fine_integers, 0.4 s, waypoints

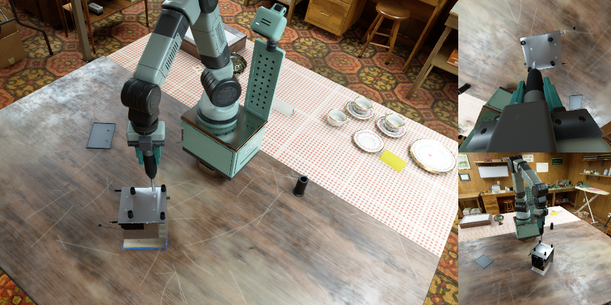R 395 20 376, 0 4 -100, 66 -75 -3, 35. Camera 862 542 1198, -58 -33 -75, -59 80 10
39455,1971,37599,-29049,-10907,-214,3508

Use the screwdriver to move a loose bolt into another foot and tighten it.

39258,782,35455,-26861,-14408,-552,30
